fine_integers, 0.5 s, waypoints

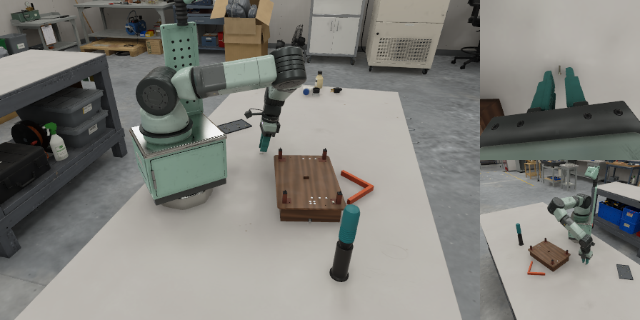R -93 379 33, -7 -17 -98, -92 38 0, 21. Camera 920 -245 697, -76 39 -52, 46 89 -2
-9289,37892,3342,16584,-24828,1578,2058

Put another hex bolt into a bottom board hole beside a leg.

-9199,38017,2973,12979,-20404,5436,2058
